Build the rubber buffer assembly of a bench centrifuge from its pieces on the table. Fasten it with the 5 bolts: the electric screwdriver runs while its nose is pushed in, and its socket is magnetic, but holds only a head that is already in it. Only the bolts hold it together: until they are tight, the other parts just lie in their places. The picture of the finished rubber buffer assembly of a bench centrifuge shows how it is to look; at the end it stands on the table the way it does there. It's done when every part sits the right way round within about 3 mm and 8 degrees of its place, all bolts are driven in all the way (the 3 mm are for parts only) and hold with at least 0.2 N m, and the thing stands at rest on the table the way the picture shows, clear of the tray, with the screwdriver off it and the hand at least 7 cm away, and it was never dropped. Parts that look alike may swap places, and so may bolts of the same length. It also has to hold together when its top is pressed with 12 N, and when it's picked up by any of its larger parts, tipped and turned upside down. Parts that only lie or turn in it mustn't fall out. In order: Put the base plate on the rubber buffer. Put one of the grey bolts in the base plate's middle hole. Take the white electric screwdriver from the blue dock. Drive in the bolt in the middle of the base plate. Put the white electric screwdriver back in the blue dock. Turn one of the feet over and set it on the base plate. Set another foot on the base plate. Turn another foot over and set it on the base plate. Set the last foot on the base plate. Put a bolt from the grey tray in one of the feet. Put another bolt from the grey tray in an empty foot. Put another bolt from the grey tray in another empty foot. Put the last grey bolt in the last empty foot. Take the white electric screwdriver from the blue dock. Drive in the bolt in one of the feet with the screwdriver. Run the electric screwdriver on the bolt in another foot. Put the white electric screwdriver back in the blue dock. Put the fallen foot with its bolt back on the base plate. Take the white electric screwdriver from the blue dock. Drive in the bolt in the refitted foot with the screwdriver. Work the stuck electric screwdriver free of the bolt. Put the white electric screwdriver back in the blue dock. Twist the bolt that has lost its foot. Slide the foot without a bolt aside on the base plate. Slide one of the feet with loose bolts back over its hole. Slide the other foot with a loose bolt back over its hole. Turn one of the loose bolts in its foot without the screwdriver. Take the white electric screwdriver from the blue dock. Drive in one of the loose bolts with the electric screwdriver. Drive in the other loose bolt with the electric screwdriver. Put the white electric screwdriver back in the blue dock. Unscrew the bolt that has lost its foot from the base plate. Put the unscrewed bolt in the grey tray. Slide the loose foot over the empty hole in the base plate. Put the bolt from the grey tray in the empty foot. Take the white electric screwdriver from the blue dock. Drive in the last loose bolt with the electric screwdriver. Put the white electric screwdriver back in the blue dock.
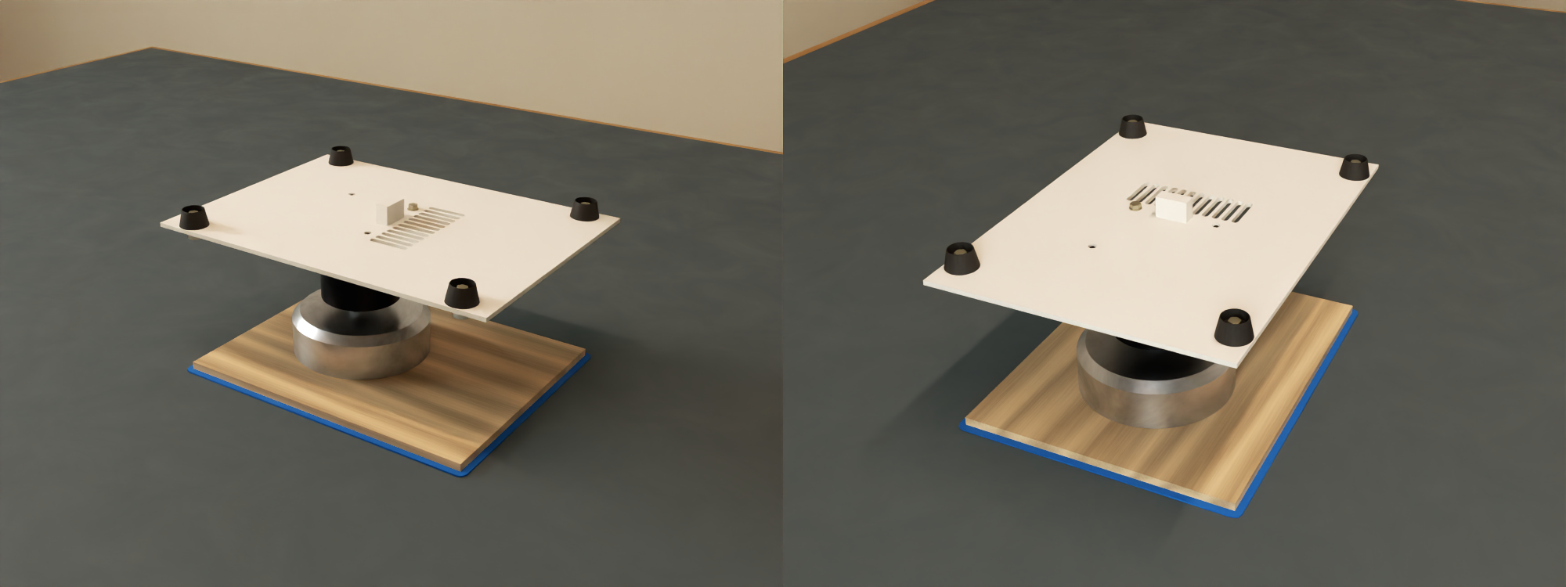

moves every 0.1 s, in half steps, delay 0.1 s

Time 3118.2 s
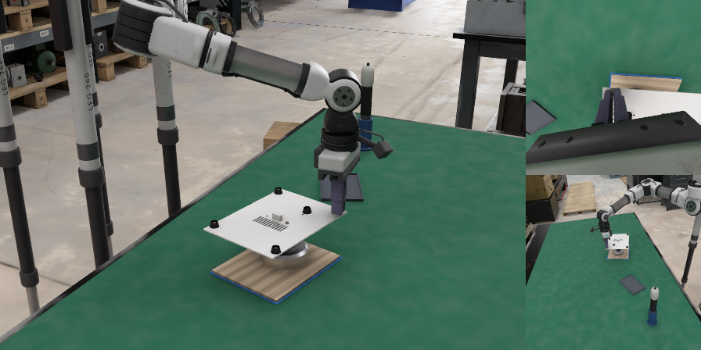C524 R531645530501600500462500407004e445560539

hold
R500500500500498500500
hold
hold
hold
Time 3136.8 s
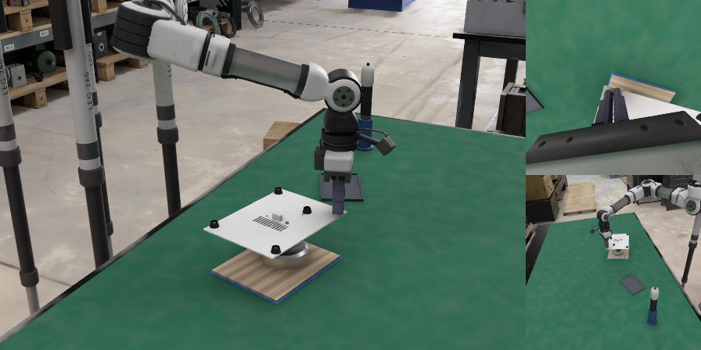C524 R531645530501600500484501401004e444561539

hold
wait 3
R498502499500498500500
hold
hold
hold
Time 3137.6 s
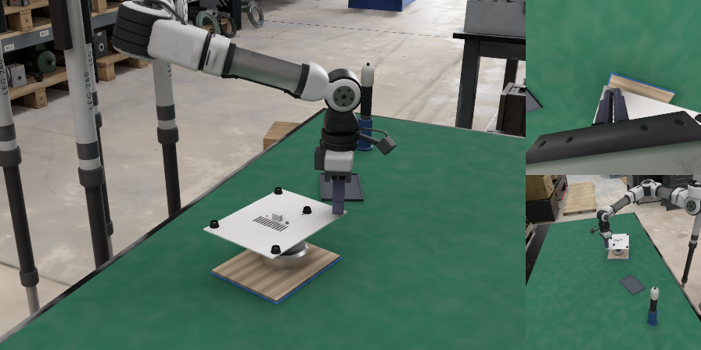C524 R531645530501600500485500401004e444561539

hold
hold
R498502499500498500500
hold
hold
R500502500
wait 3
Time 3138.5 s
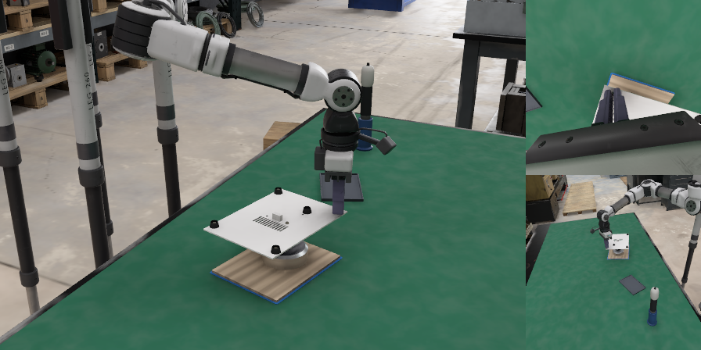C524 R531645530501600500486500401004e444561539

R498502499
hold
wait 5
R500502500500498500500
hold
hold
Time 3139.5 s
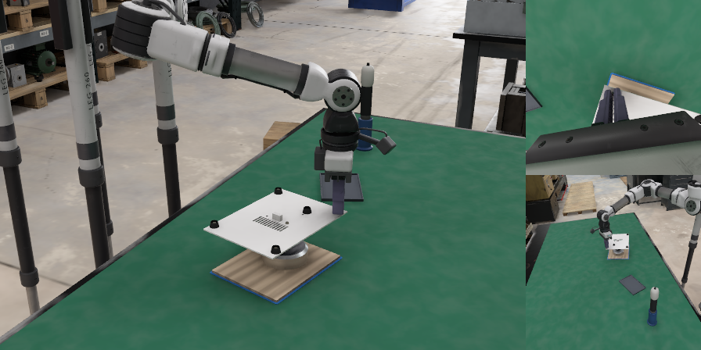C524 R531645530501600500487500401004e444561539

hold
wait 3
R502502501499498502500
hold
hold
R500500500502498501500
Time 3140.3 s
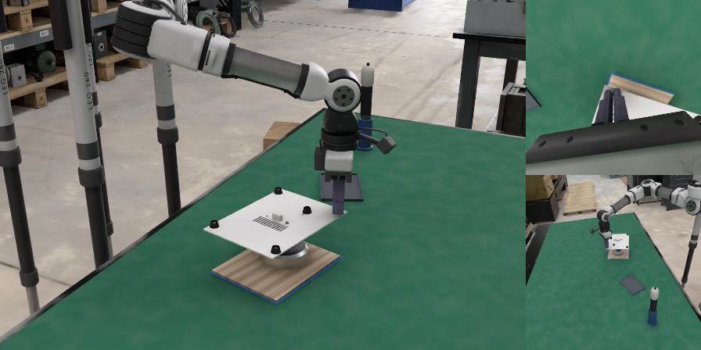C524 R531645530501600500488500401004e444561539

hold
hold
hold
hold
R500502500
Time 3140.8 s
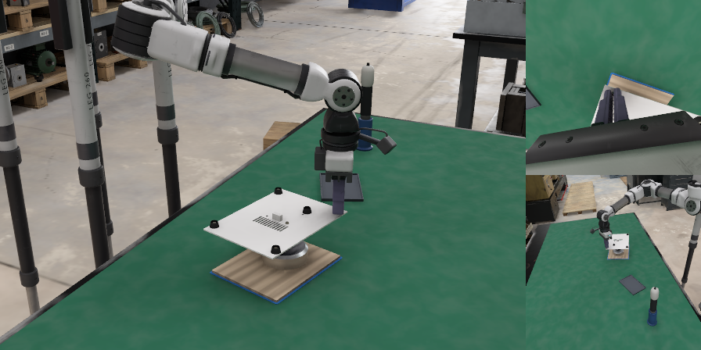C524 R531645530501600500488500401004e444561539

hold
R500502500500498500500
hold
hold
hold
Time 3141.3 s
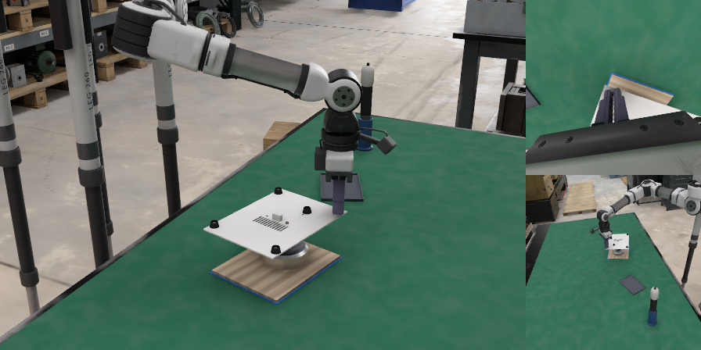C524 R531645530501600500489500401004e444561539

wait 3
R500502500500498500500
hold
hold
R501502498
hold
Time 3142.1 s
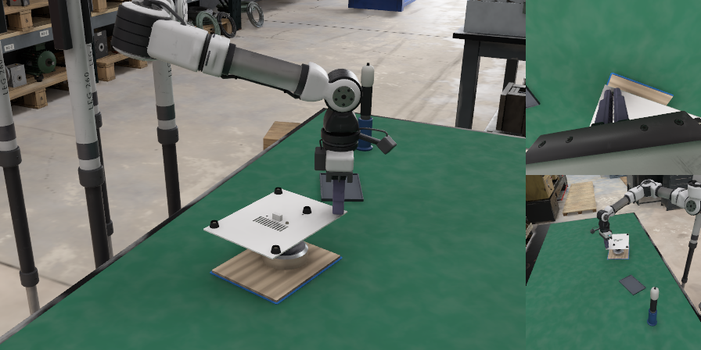C524 R531645530501600500490500400004e444561539

hold
hold
R501502498500498500500
hold
hold
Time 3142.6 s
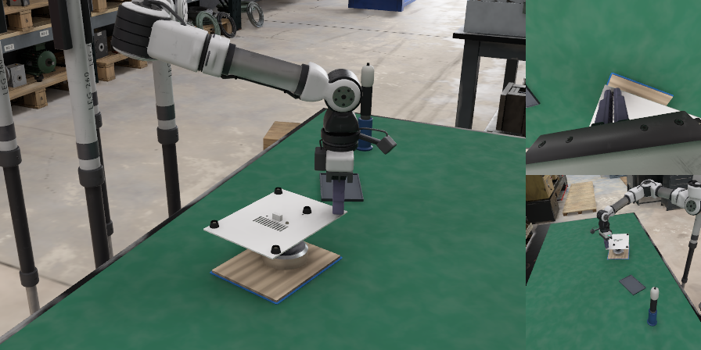C524 R531645530501600501491501400004e444561539

hold
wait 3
R501502498499498502500
hold
hold
hold
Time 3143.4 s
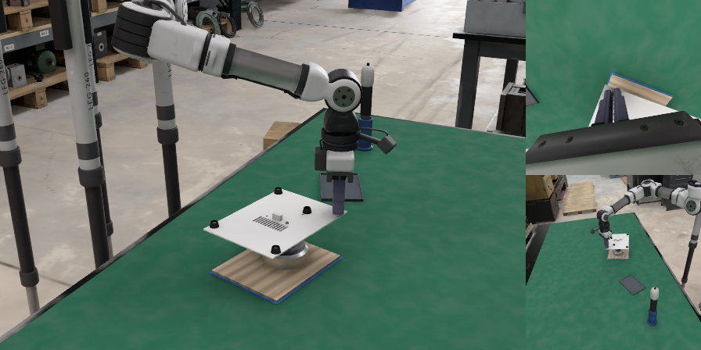C524 R531645530501600500492500400004e444561539

R500502500
hold
hold
R500502500500498500500
hold
hold
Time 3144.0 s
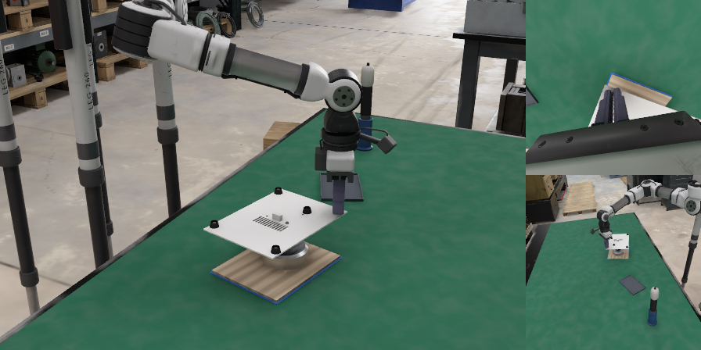C524 R531645530501600500493500400004e444561539

hold
hold
hold
hold
R500502500500498500500
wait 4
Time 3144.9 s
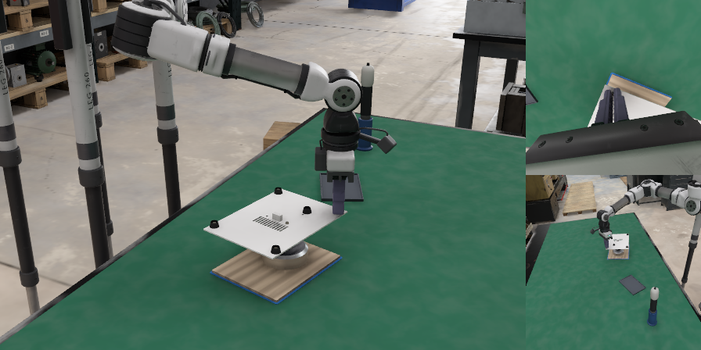C524 R531645530501600500494500400004e444561539

R500502497
hold
R500502497500498500500
R501502498
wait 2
R501500498
hold
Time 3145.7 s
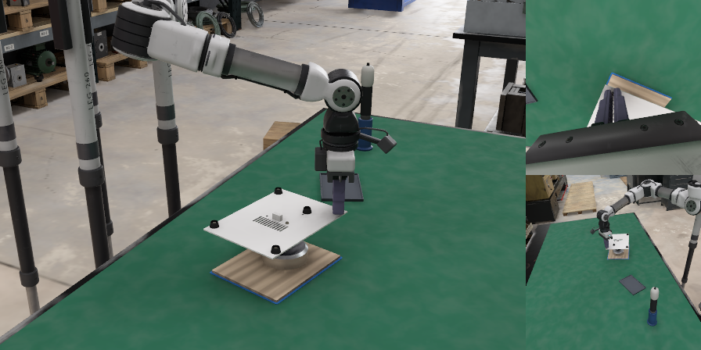C524 R531645530501600500495500400004e444561539

hold
R501500498500498500500
hold
hold
hold
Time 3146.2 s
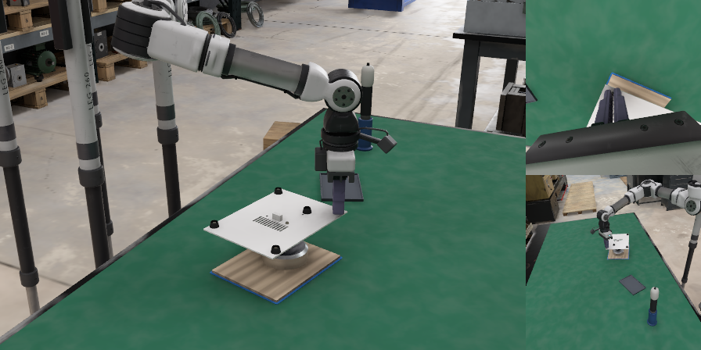C524 R532644530501600501496501400004e444561539

hold
hold
hold
hold
R501502498499498502500
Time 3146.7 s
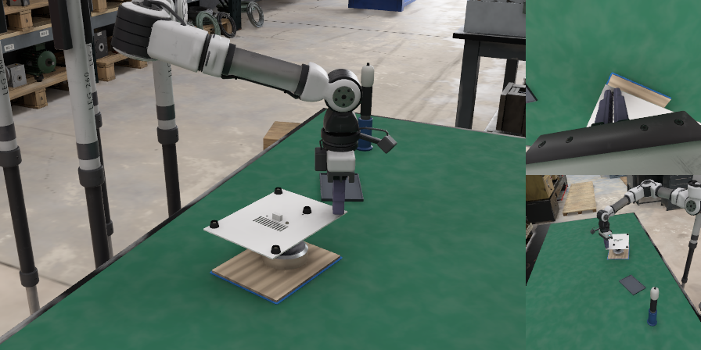C524 R532644530501600501496501400004e444561539

hold
R500502500
hold
hold
R499502502
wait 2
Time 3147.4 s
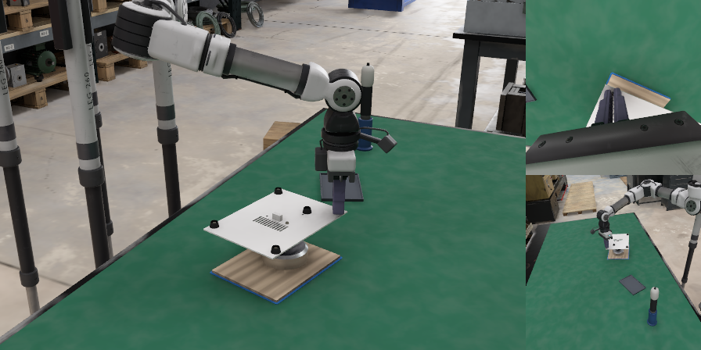C524 R532644530501600500497500400004e445561539

hold
hold
hold
R499502502500498500514
R499502502500498500510
hold
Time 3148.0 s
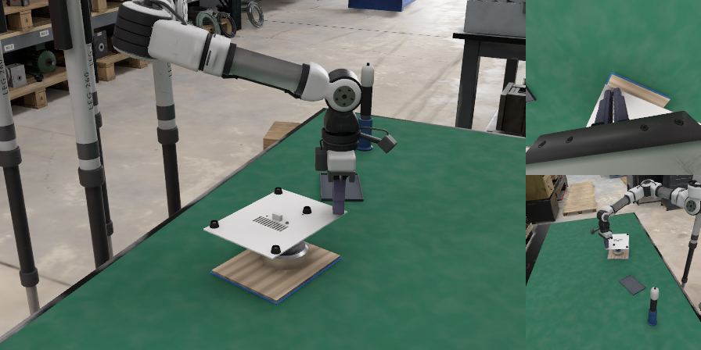C524 R532645530501600500497500400004e445561539

hold
hold
hold
hold
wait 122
R500500500500492500500
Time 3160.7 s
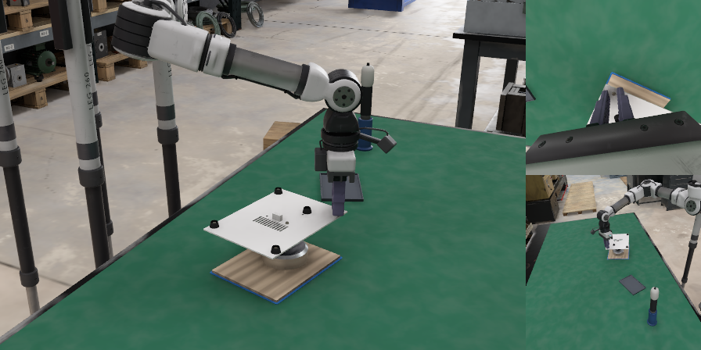C524 R531645530500600500498500400014e444561539

R501498498500484500500
R501498498500484500500
hold
hold
hold
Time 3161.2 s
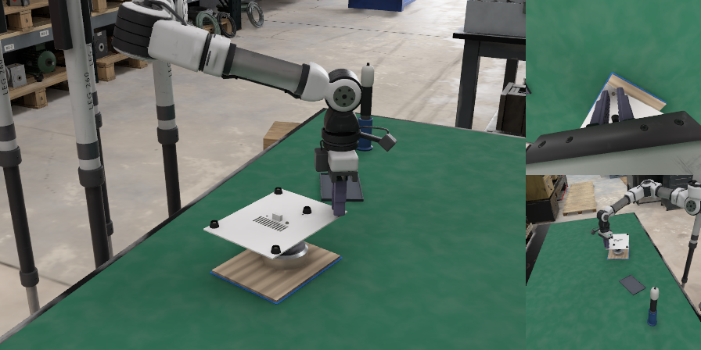C524 R532645530501600500506500400014e445561539

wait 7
R500500500500500500486
hold
hold
hold
hold
hold
hold
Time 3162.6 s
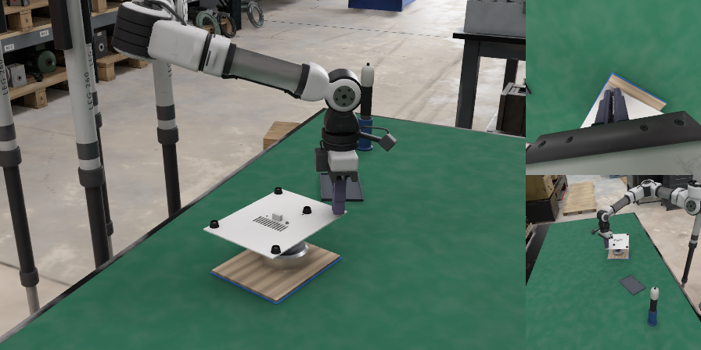C524 R532644530501600500506500400004e444561539

hold
hold
hold
hold
hold
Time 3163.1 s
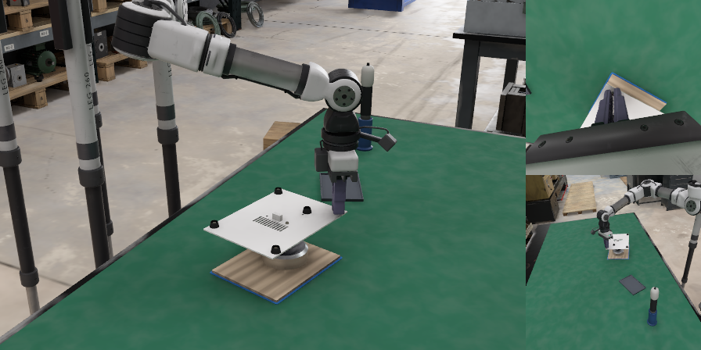C524 R532644530501600500506500400004e444561539

hold
hold
hold
hold
hold
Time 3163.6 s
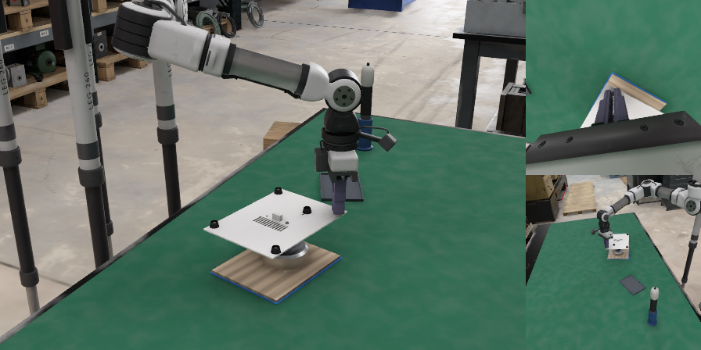C524 R532644530501600500506500400004e444561539

R500502500
hold
hold
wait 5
R498502499500492500500
R498502499500470500500
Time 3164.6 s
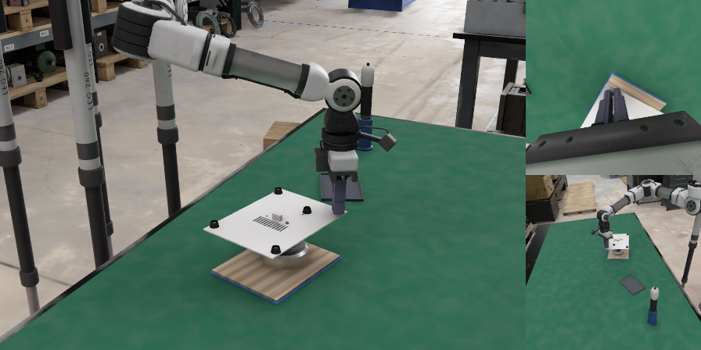C524 R532644530501600500506500400004e444561539

R498502499500446500500
R498502499500424500500
R498502499499412502500
R498502499499404502500
R498502499499400502500
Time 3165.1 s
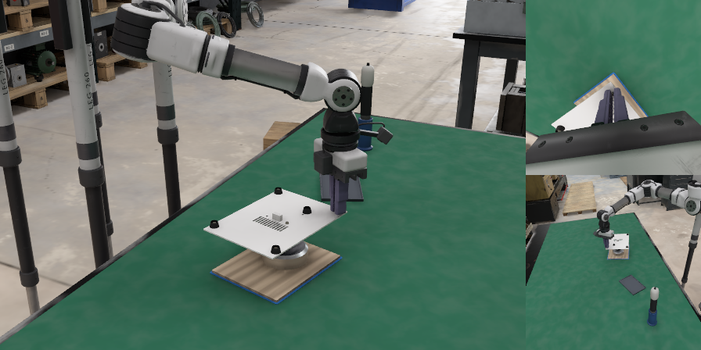C524 R532644530501600500558500419004e444562539

R498502499499398502500
R500502500499398502500
R501502498499398502500
R501502498499398502500
R500502497497400500500
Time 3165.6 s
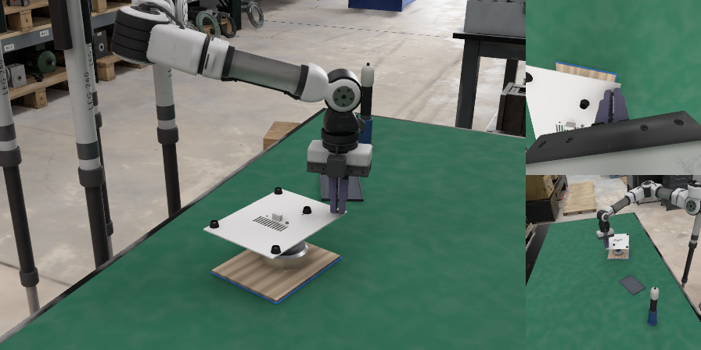C524 R532644530500600500600500493004e444563539

R500502497498400499500
R500502497498398499500
R501502498499402502500
R501502498497412500500
R500502497499426502500
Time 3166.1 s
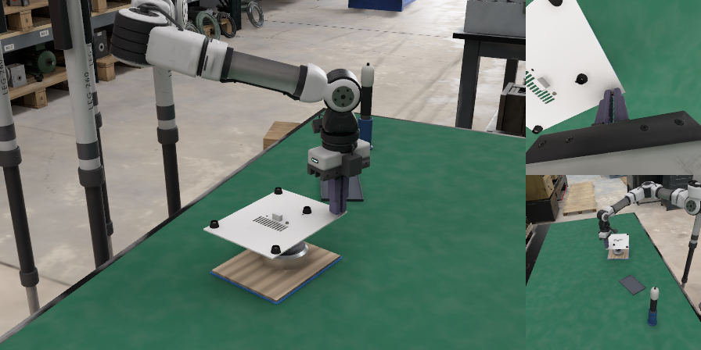C524 R531644530500600500571500570004e444564539

R501502498500448500500
R501502498500470500500
R501502498498488499500
R501502498498496499500
hold
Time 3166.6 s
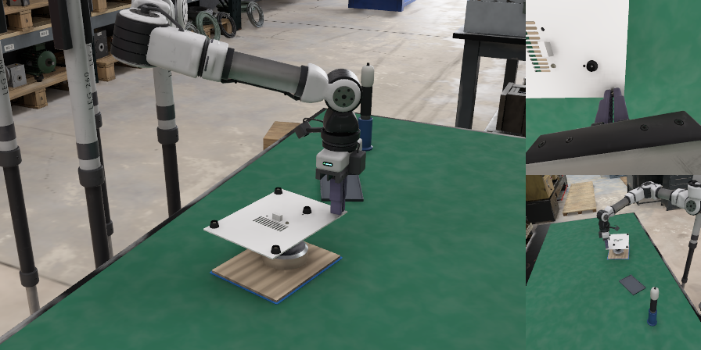C524 R531644530500600500544500590004e443564539

hold
hold
hold
hold
R501502498500502500515
R501502498500502500509
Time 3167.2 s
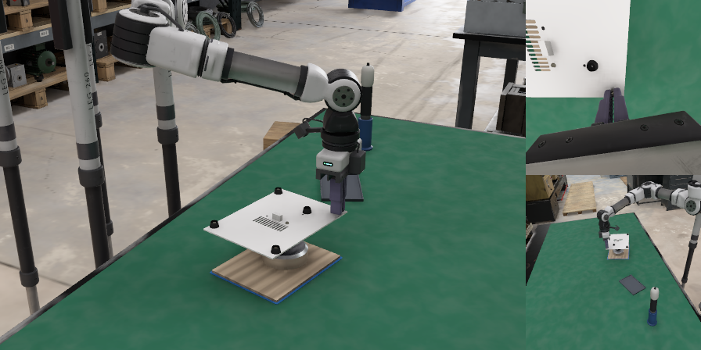C524 R531644530500600500544500590004e444564539

hold
hold
hold
hold
hold
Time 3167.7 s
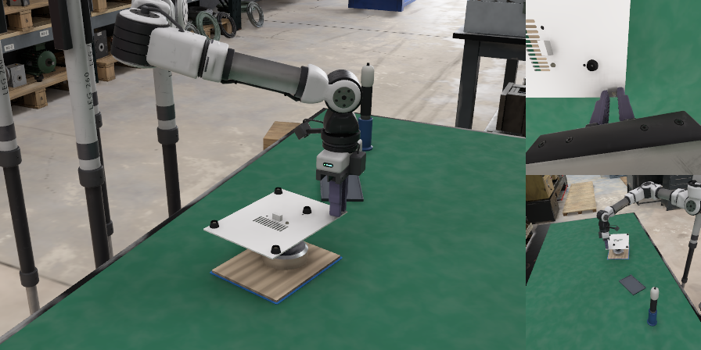C524 R531645530500600500545500590013e444564539

hold
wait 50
R500500500500528500500
R498498499500570500500e497504500
R498498499500604500500
R500500500501616498500
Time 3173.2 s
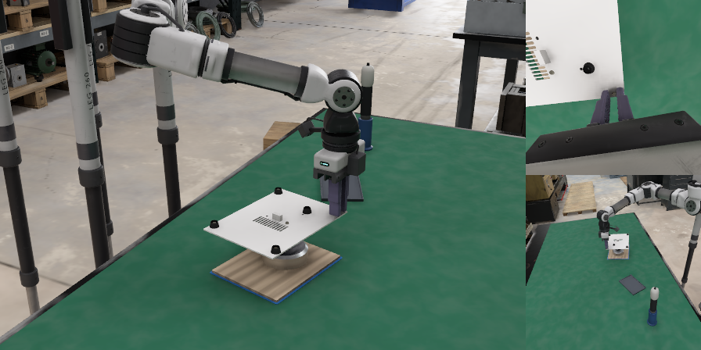C524 R531645530500600499569500572013e443565539

R502498501501616498500
R500500500500616500500
R500500500500616500500
R501500498501618498500
R500500500501618498500
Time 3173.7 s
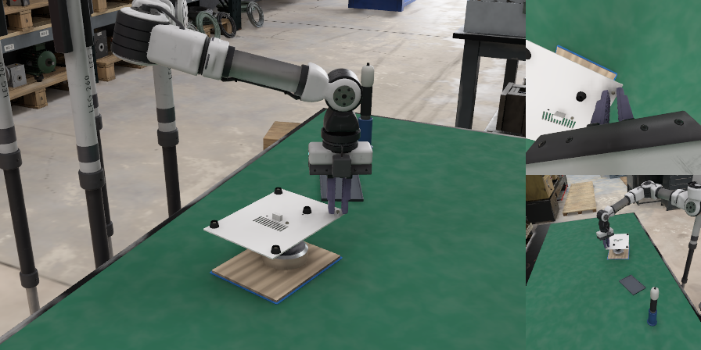C524 R532645530500600500598500480013e444563539

R500500500501616498500
R502500501502616501500
R502500501502616501500e503500500
R502500501500616500500
R500500500501616498500
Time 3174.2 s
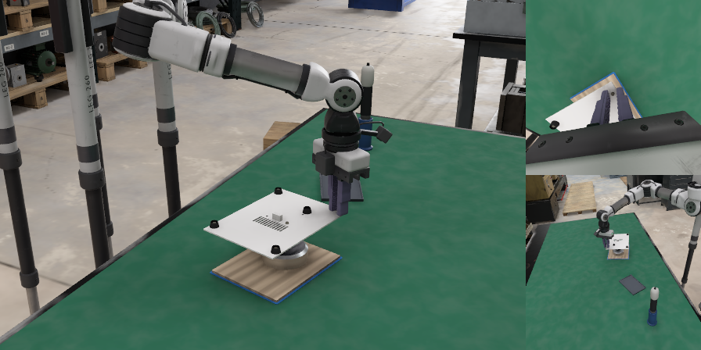C524 R532644530500600500536500407013e445562539

R500500500501618498500
R498500499500618500500
R498500499500616500500
R500500500500616500500
R500500500500618500500
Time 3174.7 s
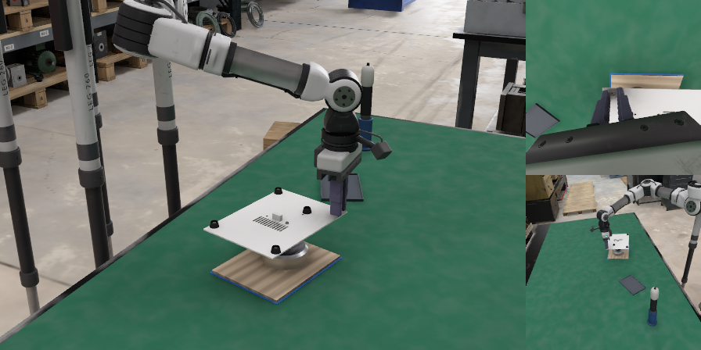C524 R531644530501600500440501420013e445560539

R500500500500618500500
R500500500501616498500
R500500500501616498500
R500500500503616500500
R498500499502616501500
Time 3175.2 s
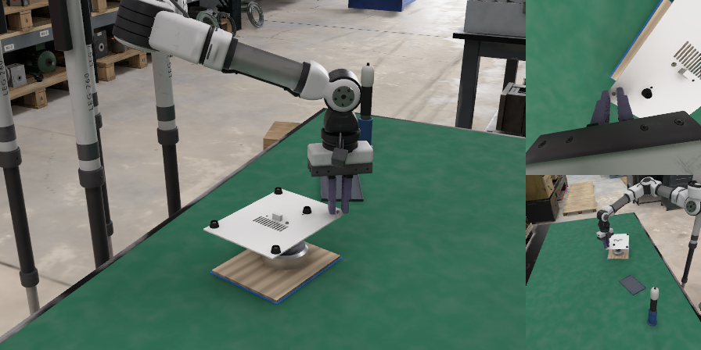C524 R531645530501600500400501508013e446557540

R498500499500616500500e504492501
R500500500500616500500
R500500500501590498500
R500500500500546500487
hold
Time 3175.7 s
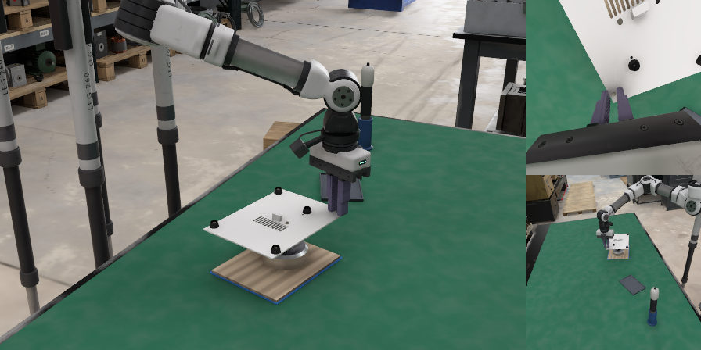C524 R531645530501600500443501582013e446555540

hold
hold
R501500498
R501500498500472500500
R501500498500428500500
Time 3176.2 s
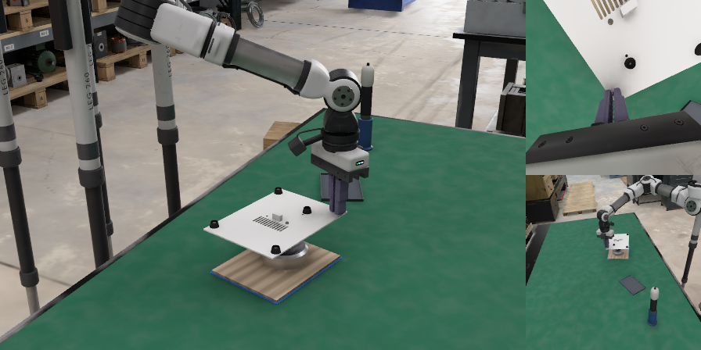C524 R531644530501600499444501583004e447555540

R501500498500396500500
R501500498500386500500
R501498498498384499500
R501498498498382499500
R501498498498382499500
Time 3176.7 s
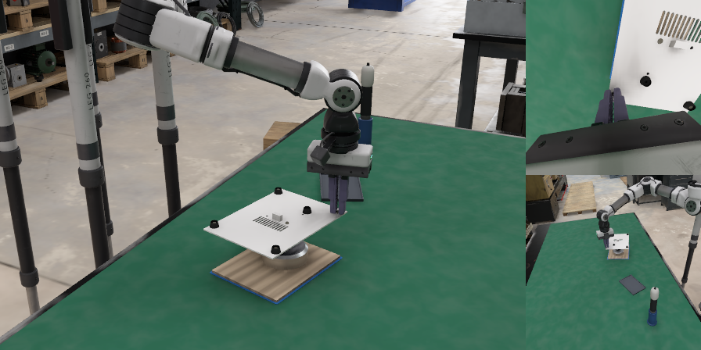C524 R531644530501600500400501508004e445558540

R501498498499384502500
R500500500497384500500
R500500500498384499500
R498500499498384499500
R498502499500384500500
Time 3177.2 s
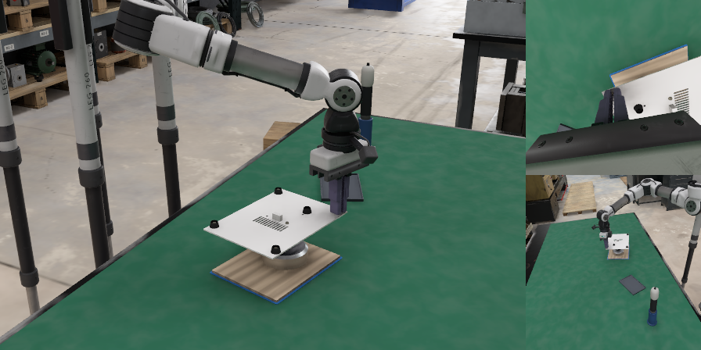C524 R531644530501600500440501420004e445560539

R498502499499382502500
R498500499499382502500
R498500499497384500500
R500500497498384499500
R500500497499384502500
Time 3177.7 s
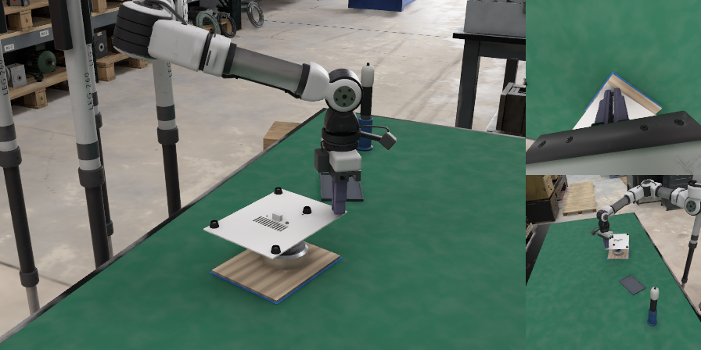C524 R532644530501600500536500407004e444562539

R500502497499384502500
R500502497497384500500
R500500497498382499500
R500500497498382499500
R501502496499384502500
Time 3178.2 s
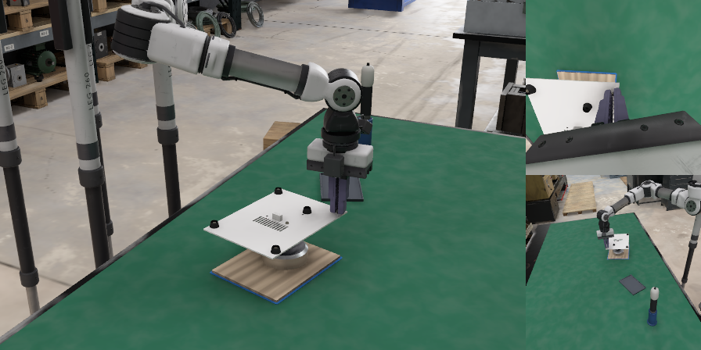C524 R532644530500600500598500481004e444563539

R501500496497384500500
R501500496497384500500
R501500496498382499500
R500500497498384499500
R501500498498412499500e496510499
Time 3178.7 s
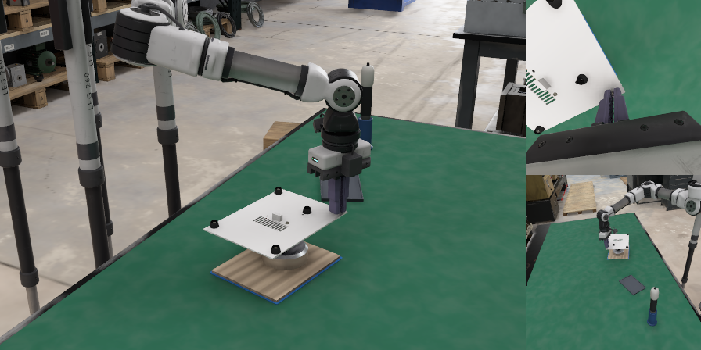C524 R531644530500600500569500573004e443564539

R501500498497454500500
hold
hold
hold
hold
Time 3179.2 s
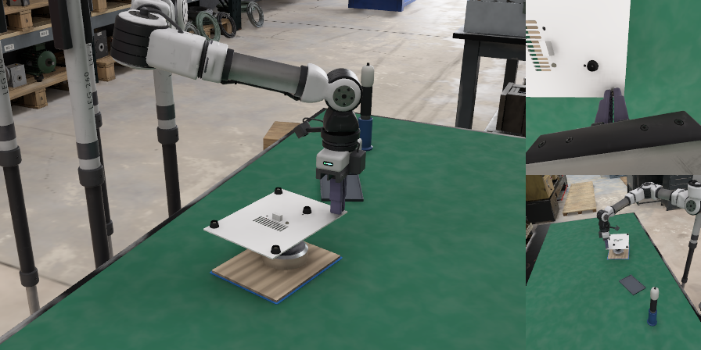C524 R531644530500600500544500590004e443565539

hold
hold
hold
hold
R501500498500502500514
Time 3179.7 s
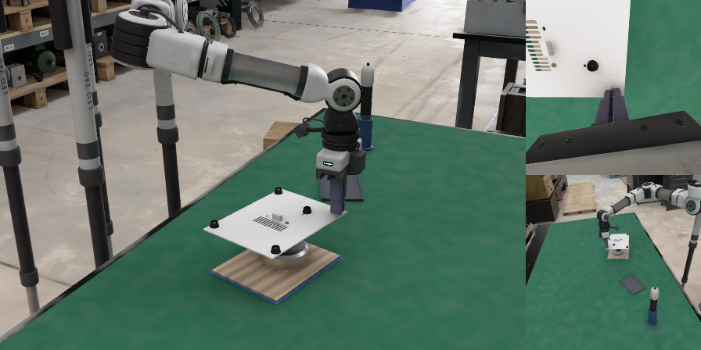C524 R531644530500600500544500590004e443565539

R501500498500502500508
hold
hold
R500500500498516499500
R502500501498558499500
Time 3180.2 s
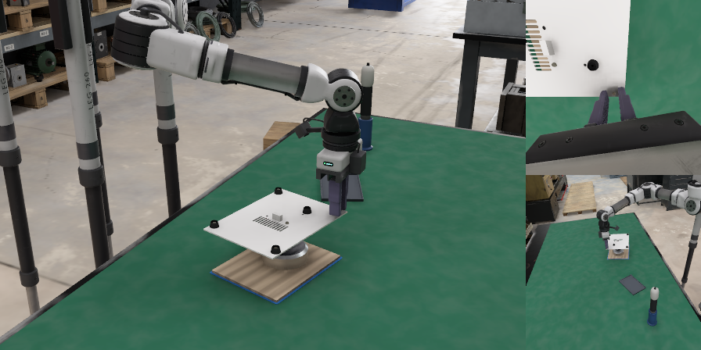C524 R531644530500600500545500589013e443565539

R502502501501596498500
R502502501501614498500
R500502500501616498500
R500500500500616500500
R500500500503618500500
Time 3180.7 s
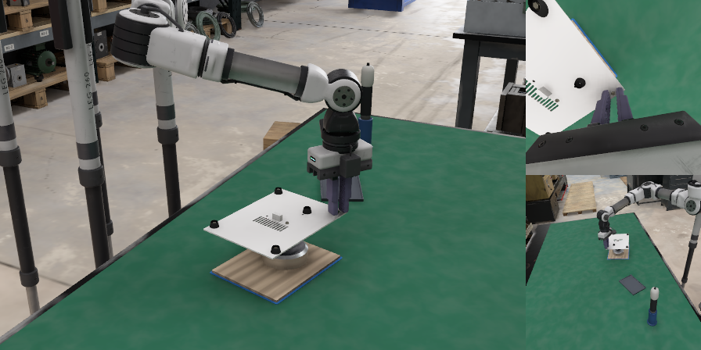C524 R532645530501600499596500526012e444564539

R500500500503618500500
R500500500500616500500
R500500500500616500500
R500500500500616500500
R500500500501618498500
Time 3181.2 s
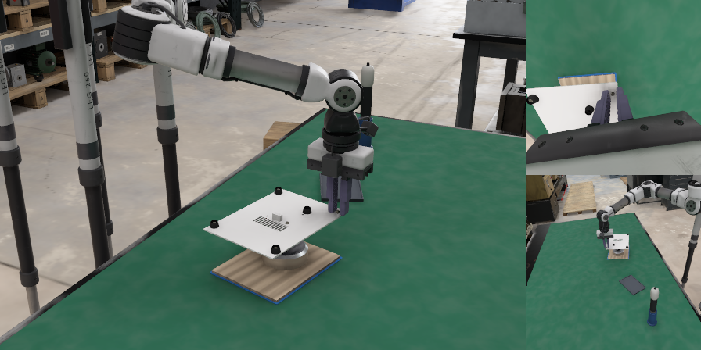C524 R532645530500600500574500432012e444563539

R500498500501616498500
R500498500501616498500
R500500500500616500500
R502500501500618500500
R500500500502618501500
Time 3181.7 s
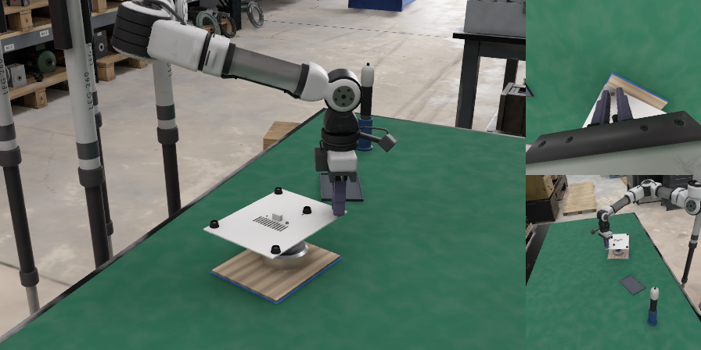C524 R532644530501600500482500402012e445560539

R500500500501616498500
R500502500501616498500
R500500500500616500500
R500498500502618501500e502496501
R500498500500618500500
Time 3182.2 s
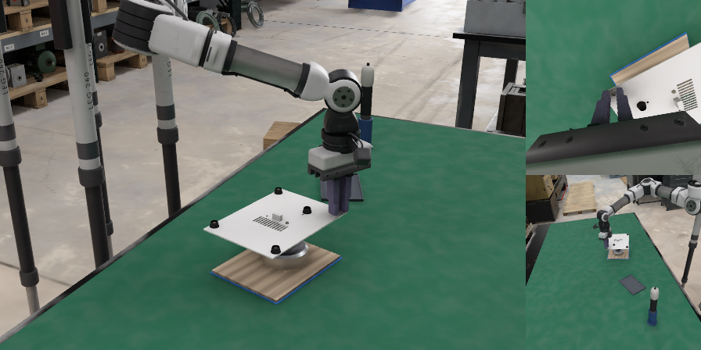C524 R531644530501600500407501462012e446558540

R500502500501616498500
R500500500500616500500
R500502500502616501500
R500500500500616500500
R500500500501600498500
